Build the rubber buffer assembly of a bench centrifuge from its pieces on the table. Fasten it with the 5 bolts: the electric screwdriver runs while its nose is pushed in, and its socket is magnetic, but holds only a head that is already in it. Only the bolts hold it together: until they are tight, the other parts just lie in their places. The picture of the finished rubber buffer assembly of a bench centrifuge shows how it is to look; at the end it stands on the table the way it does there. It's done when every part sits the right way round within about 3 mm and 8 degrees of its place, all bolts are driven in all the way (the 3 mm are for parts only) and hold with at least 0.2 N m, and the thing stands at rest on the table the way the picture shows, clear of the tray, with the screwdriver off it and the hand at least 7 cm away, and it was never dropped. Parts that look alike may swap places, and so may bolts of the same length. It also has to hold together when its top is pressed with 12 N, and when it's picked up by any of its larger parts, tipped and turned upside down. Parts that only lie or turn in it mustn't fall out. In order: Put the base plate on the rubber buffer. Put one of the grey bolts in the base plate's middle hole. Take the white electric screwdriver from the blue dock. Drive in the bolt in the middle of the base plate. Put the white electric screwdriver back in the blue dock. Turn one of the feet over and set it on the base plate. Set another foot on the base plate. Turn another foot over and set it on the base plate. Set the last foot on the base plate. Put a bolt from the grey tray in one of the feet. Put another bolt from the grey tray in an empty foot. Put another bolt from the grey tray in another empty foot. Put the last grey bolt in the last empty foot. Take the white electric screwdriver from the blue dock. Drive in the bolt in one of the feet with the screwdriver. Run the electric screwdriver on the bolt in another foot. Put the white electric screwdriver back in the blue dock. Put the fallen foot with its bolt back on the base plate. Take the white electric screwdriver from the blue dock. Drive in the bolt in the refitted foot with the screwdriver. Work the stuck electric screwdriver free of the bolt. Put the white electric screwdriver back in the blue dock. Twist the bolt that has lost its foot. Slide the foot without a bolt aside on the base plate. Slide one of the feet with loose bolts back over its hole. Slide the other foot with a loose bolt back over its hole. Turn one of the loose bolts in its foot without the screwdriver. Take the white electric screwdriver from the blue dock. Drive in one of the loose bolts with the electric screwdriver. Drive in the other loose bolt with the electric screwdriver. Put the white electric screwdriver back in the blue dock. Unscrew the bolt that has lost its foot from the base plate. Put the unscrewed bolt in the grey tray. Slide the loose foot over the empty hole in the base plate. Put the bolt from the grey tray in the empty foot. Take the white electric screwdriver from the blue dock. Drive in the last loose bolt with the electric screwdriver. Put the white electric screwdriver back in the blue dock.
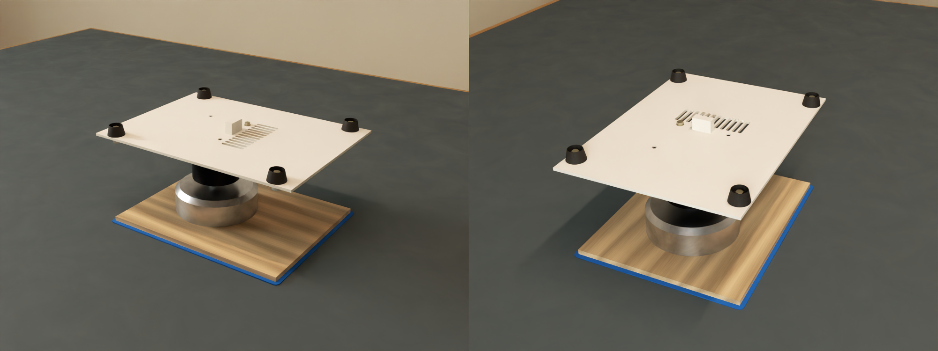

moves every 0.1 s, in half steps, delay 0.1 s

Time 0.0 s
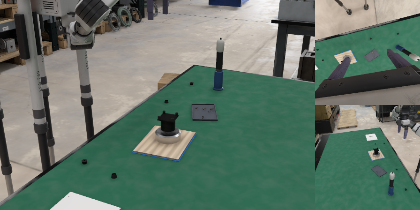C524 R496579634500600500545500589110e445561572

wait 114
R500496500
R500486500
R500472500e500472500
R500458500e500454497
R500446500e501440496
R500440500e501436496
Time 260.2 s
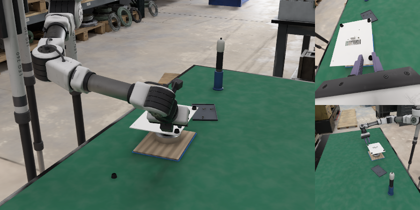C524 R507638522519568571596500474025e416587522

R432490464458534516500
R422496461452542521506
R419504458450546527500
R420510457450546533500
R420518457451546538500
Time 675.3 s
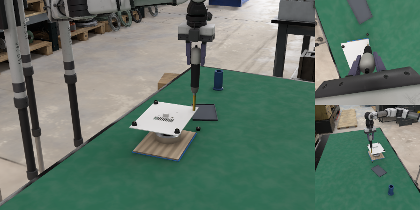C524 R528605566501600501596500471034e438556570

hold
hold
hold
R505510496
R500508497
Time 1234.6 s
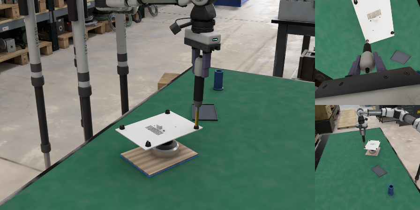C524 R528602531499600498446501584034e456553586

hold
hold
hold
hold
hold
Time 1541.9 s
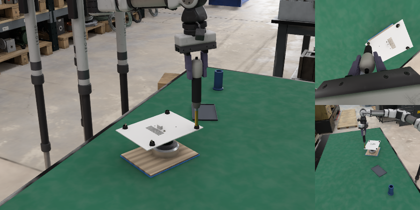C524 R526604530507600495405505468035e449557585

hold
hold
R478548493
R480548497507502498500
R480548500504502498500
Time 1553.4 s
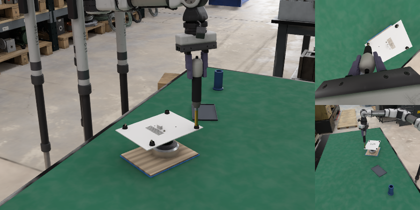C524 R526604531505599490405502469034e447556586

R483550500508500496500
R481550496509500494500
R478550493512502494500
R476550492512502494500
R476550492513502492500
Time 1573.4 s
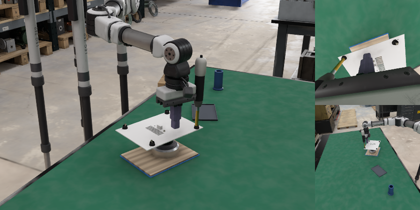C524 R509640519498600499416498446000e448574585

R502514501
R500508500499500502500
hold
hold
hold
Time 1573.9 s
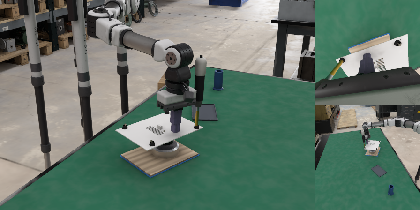C524 R510642519497600498416496446000e449575585

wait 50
R498502499499500502500
R494502498496500505500
R490504497493500510500
R486504495492500514500
R486506495492500514500
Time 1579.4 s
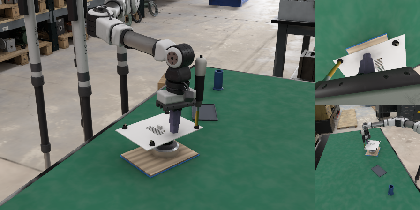C524 R508643518491599494417489446000e449574585

R490506497493500512500
R493506500
R497502500498500503500
hold
hold
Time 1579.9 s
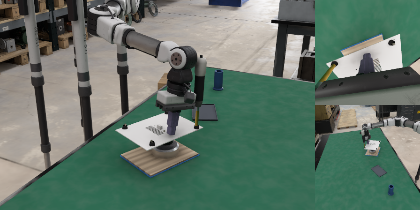C524 R506644518486598491417483446000e449573585

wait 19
R500502500
hold
hold
R503500500
R504500501
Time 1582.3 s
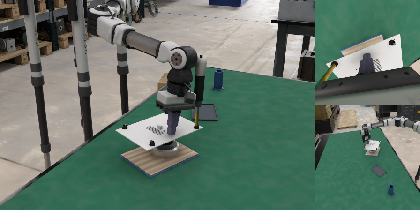C524 R506644518486599491417483446000e449574585

R506500502
hold
R503500502
R503500502
R505500504
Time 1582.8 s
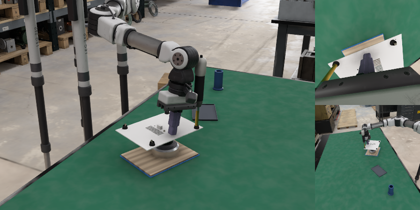C524 R507644518486599491417483446000e450574584

hold
R502500504
R504500505
R500500500
hold
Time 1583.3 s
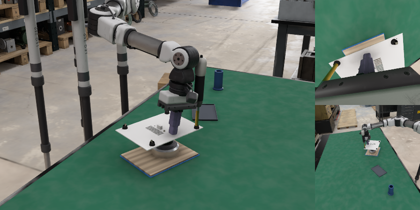C524 R508644519486599491417483447000e450574584

hold
hold
hold
hold
hold
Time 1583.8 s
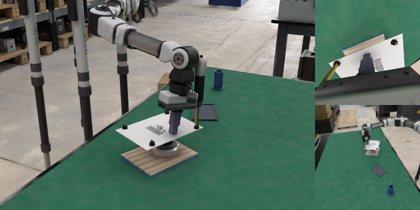C524 R508644519486599491417483446000e450574584

hold
hold
hold
hold
hold
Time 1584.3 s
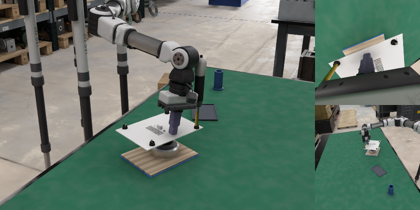C524 R508644519486599491417483446000e450574584

hold
hold
hold
hold
hold
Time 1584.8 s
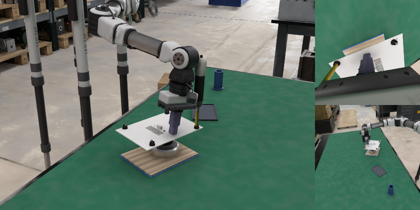C524 R508644519486599491417483446000e450574584

hold
hold
hold
hold
hold
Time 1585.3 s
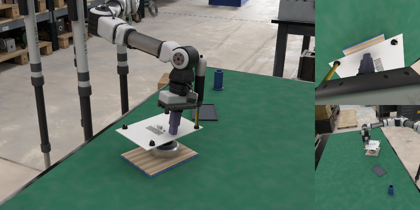C524 R508644519486599491417483446000e450574584

hold
hold
hold
hold
hold
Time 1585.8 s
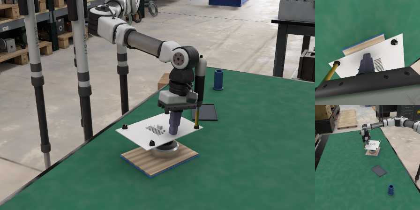C524 R508644519486599491417483446000e450574585

hold
hold
hold
hold
hold
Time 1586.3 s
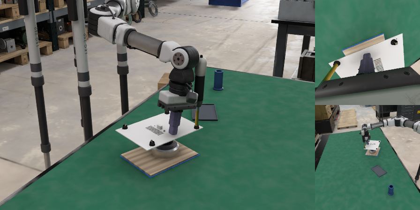C524 R508644519486599491417483446000e450574584

hold
hold
hold
hold
hold
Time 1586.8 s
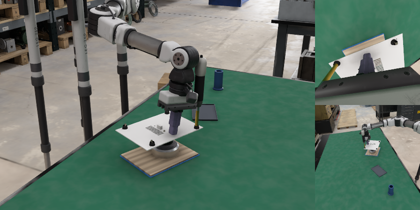C524 R508644519486599491417483446000e450574584

hold
hold
hold
hold
hold
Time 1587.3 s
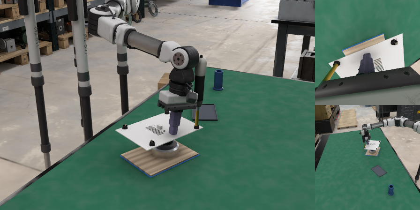C524 R508644519486599491417483446000e450574584

hold
hold
hold
hold
hold
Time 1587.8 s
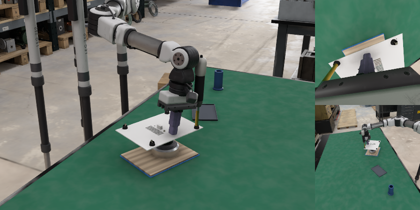C524 R508644519486599491417483446000e450574584

hold
hold
hold
hold
hold
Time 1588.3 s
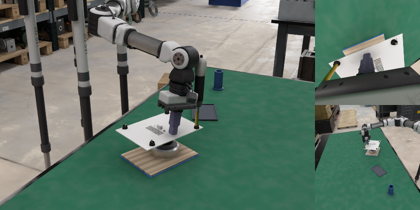C524 R508644519486599491417483446000e450574584

R500502500
R500504500
R500506500
R498506499
hold
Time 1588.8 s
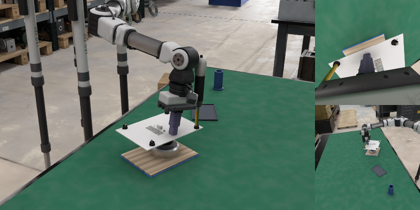C524 R508645519486599491417483446000e450574585

hold
hold
hold
hold
hold
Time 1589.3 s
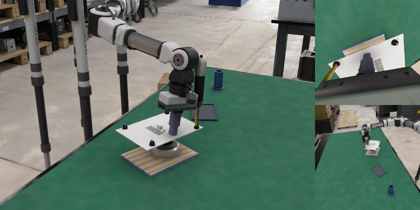C524 R508645519486599491417483446000e450574585

hold
R500506500
R500508500
R500510500
R498514499
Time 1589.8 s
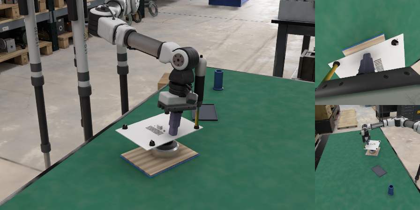C524 R508645519486599491417483446000e450574584

hold
R498516499
R498520499
hold
hold
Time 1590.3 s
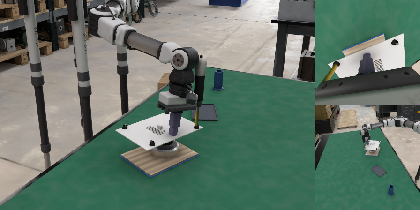C524 R508645519486599490417483446000e450574584

hold
hold
hold
hold
hold
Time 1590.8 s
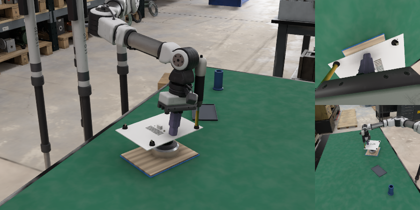C524 R508645519486599491417483446000e450574584

hold
hold
hold
R498522499
R498524499
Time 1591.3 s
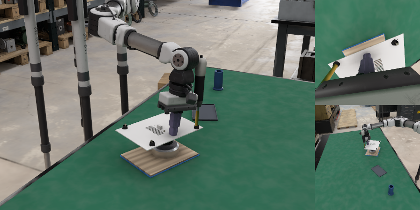C524 R508645519486599491417483446000e450574584

R500528500
R500532500
R500534500
R498538499
R498540499
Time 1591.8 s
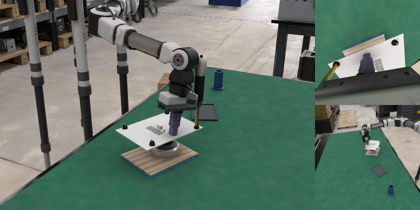C524 R508645519486599490417483446000e450574584

R500544497
hold
R501546498
hold
hold
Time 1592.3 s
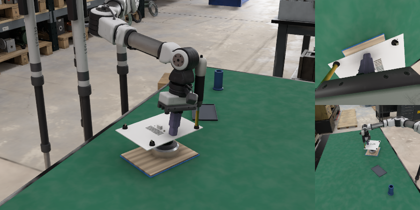C524 R508645519486599490417483446000e451575584

hold
hold
hold
hold
hold
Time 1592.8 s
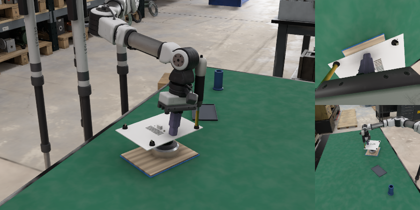C524 R508645519486599490417483447000e451575584

hold
hold
hold
hold
hold
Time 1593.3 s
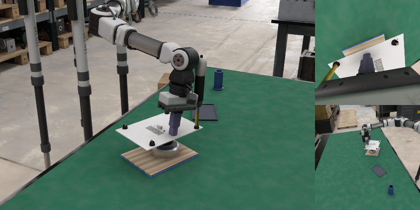C524 R508645519486598490417483447000e451575584

hold
hold
hold
hold
hold
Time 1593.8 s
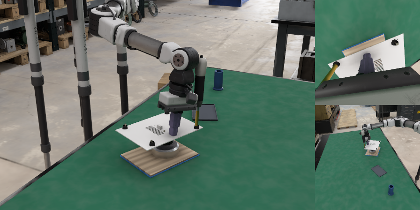C524 R508645519486598490417483447000e451575584

hold
hold
hold
hold
hold
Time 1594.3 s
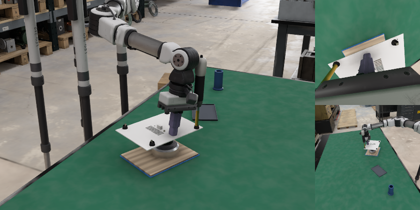C524 R508645519486599490417483447000e451575584

hold
hold
hold
hold
hold
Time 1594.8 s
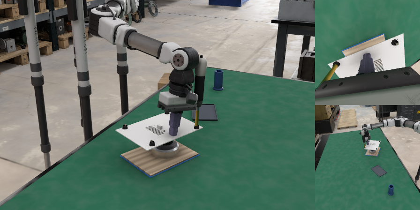C524 R508645519486599490417483447000e451575584

hold
hold
hold
hold
hold
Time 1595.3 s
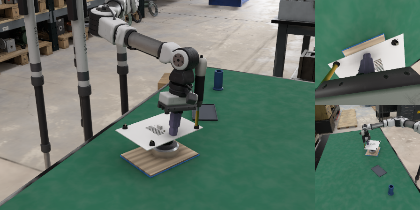C524 R508645519486599490417483447000e451575584

hold
hold
hold
hold
hold
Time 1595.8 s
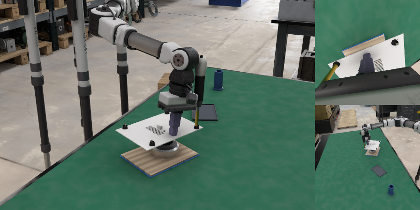C524 R508645519486599490417483447000e451575584

hold
hold
hold
hold
hold
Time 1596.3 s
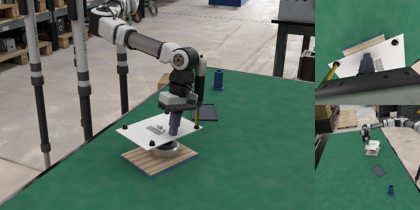C524 R508645519486599490417483447000e451575584

hold
hold
hold
hold
hold
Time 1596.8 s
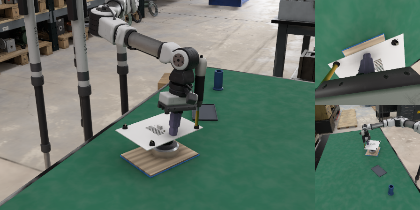C524 R508645519486599490417483447000e451575584

hold
hold
hold
hold
hold
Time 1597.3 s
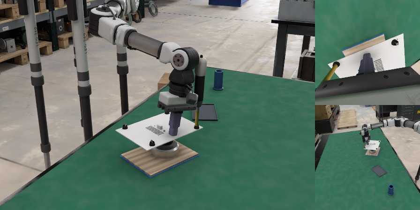C524 R508645519486599490417483447000e451575584

R498546499500500503500
R498546499499500504500
R498546499498500506500
R497546500497500508500
R496546499496500509500
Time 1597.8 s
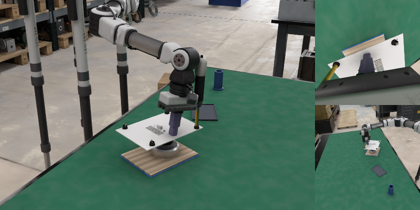C524 R508645519485598490417482447000e451574584

R496546499496500509500
R494546501494500511500
R494546501493500512500
hold
hold
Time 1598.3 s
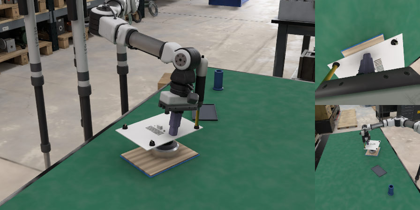C524 R508645519483598488418479447000e451574584

hold
hold
hold
hold
hold
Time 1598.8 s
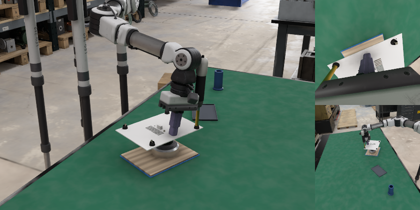C524 R508645519483598488417479448000e451574584

hold
hold
hold
hold
hold
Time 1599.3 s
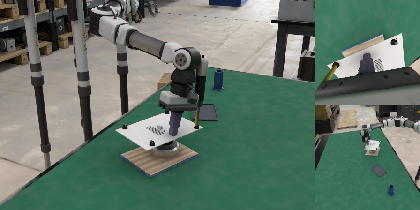C524 R508645519483598488417479448000e451574584

hold
hold
hold
hold
hold
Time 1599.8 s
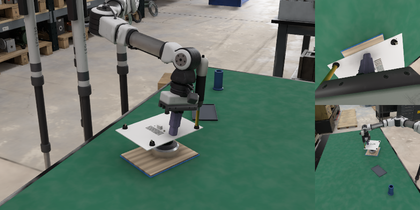C524 R508645519483598488417479448000e451574584

hold
hold
hold
hold
hold
